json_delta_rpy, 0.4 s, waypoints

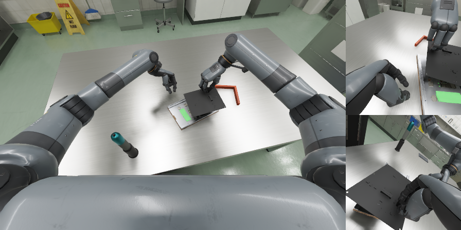R 571 -183 97, -2 -3 -100, -31 95 -2, 5, tips 17 36 123, 24 58 124, 6 58 124, -14 43 56. L 594 5 62, -54 -27 -80, -73 63 28, 1, tips 17 -34 123, 25 -59 125, 6 -44 75, -13 -40 67. Base. Head 0 60. Camera 117 0 613, 50 0 -87, 0 -100 0

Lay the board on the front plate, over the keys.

{"right": {"position": {"x": -3.2, "y": 44.4, "z": -19.5}, "rotation": {"roll": 2.5, "pitch": 0.9, "yaw": 9.9}, "grip": 0.00, "thumb": {"thumb_x": 3.5, "thumb_y": 23.5, "thumb_z": -10.0}, "index": {"index_x": -1.1, "index_y": -12.3, "index_z": -5.1}, "middle": {"middle_x": 0.0, "middle_y": -11.7, "middle_z": -5.8}, "ring": {"ring_x": 0.1, "ring_y": -0.1, "ring_z": 0.3}}, "left": {"position": {"x": -0.1, "y": 0.1, "z": 0.0}, "rotation": {"roll": 0.1, "pitch": -0.2, "yaw": 0.1}, "grip": 0.00, "thumb": {"thumb_x": 0.1, "thumb_y": 0.6, "thumb_z": -0.1}, "index": {"index_x": 0.3, "index_y": -0.4, "index_z": -0.7}, "middle": {"middle_x": 0.0, "middle_y": -0.1, "middle_z": -0.5}, "ring": {"ring_x": -0.1, "ring_y": -0.2, "ring_z": 0.5}}, "head": {"pan": -0.1, "tilt": 0.0}}
